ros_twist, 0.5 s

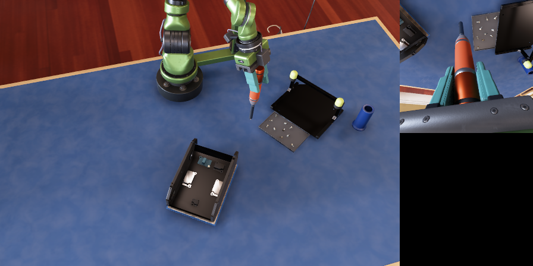R 274 179 249, 29 21 -93, -57 82 1, 34. Camera 962 -178 1086, -55 15 -82, 26 97 0

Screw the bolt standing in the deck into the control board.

twist: {linear: {x: 0.086, y: -0.191, z: 0.047}, angular: {x: 0.01, y: 0.01, z: -0.66}}
gripper: {position: 0.025}
